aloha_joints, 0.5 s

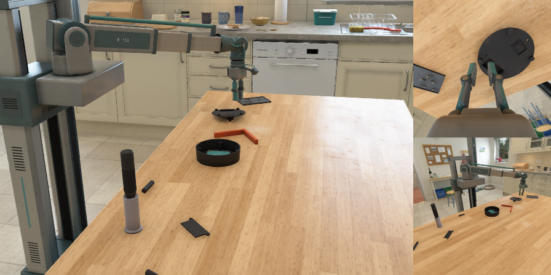R joints -45 82 132 132 -5 -84 71, 560 491 83, 4 -9 -100, -43 -90 6, 24. Torso joints 685. Base. Camera 947 -1537 674, -24 90 -36, 97 25 -2
[-0.792, 1.424, 0.132, 0.132, -0.085, -1.460, 1.247, 0.25, 0.685, 0.000, 0.000, 0.000]

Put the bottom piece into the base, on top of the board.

[-0.797, 1.382, 0.136, 0.135, -0.088, -1.420, 1.250, 0.25, 0.685, 0.000, 0.000, 0.000]
